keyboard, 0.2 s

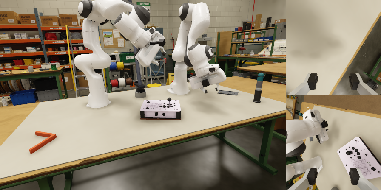R 90 58 859, 71 69 15, -52 65 -56, 56. L 398 268 925, 40 91 -9, 74 -38 -56, 55. Camera 1172, -2 29 96, 100 5 0

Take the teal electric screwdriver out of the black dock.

R> d38 r6 w8 k11 q6 j2 L> d42 w9 i3 e7 l8 z4
